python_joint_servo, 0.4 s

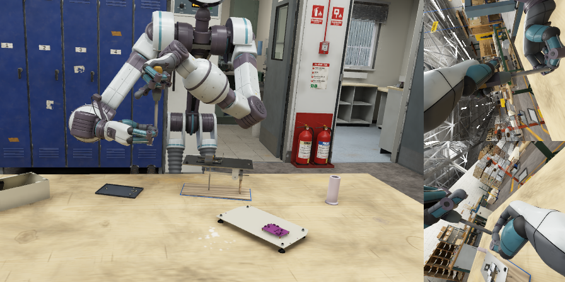R joints 38 33 -7 82 112 -63 20, 740 -239 253, -16 99 -2, 98 16 -14, 0, tips 24 49 133, 28 65 136, 9 55 85. L joints 66 -2 -52 97 -11 -69 -25, 801 -218 403, 86 32 -40, -40 91 -13, 0, tips 83 -119 98, 31 -47 96, 7 -44 78. Torso joints 518. Base. Camera 1966 -312 532, -95 20 -24, 19 98 6
right.servo_j([0.669, 0.576, -0.125, 1.428, 1.952, -1.095, 0.356])
right.gripper.move(0.000)
right.move_thumb(0.024, 0.049, 0.133)
right.move_index(0.028, 0.065, 0.136)
right.move_middle(0.009, 0.055, 0.085)
left.servo_j([1.158, -0.026, -0.909, 1.700, -0.184, -1.208, -0.432])
left.gripper.move(0.000)
left.move_thumb(0.083, -0.119, 0.098)
left.move_index(0.031, -0.047, 0.096)
left.move_middle(0.007, -0.044, 0.078)
torso.move(0.518)
base.move(0.000, 0.000, 0.000)

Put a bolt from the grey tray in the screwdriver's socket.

right.servo_j([0.663, 0.580, -0.122, 1.437, 1.953, -1.094, 0.360])
right.move_thumb(0.026, 0.053, 0.131)
right.move_index(0.028, 0.063, 0.135)
left.servo_j([1.158, -0.027, -0.908, 1.701, -0.182, -1.210, -0.432])
left.move_thumb(0.083, -0.118, 0.098)
left.move_index(0.032, -0.049, 0.089)
left.move_middle(0.007, -0.048, 0.072)
